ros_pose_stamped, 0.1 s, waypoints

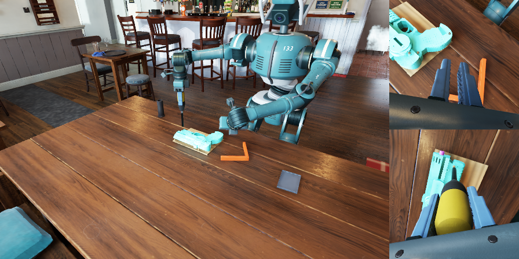R 464 -327 981, 1 0 -100, -87 -50 -1, 37. L 488 -30 932, -61 -47 -64, -57 82 -5, 12. Base. Camera 1279 373 1443, -69 -52 -51, -59 80 -3
right_pose: {position: {x: 0.4635, y: -0.3271, z: 0.9806}, orientation: {x: -0.866, y: 0.500, z: -0.004, w: 0.001}}
right_gripper: {position: 0.0369}
left_pose: {position: {x: 0.4882, y: -0.0303, z: 0.9321}, orientation: {x: 0.260, y: -0.867, z: 0.150, w: 0.398}}
left_gripper: {position: 0.0117}
base: {forward: 0.0000, left: 0.0000, turn_left: 0.000}

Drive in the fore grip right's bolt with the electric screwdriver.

right_pose: {position: {x: 0.4643, y: -0.3277, z: 0.9702}, orientation: {x: -0.866, y: 0.500, z: -0.004, w: 0.001}}
right_gripper: {position: 0.0000}
left_pose: {position: {x: 0.4881, y: -0.0303, z: 0.9322}, orientation: {x: 0.256, y: -0.868, z: 0.152, w: 0.397}}
base: {forward: 0.0000, left: 0.0004, turn_left: 0.000}
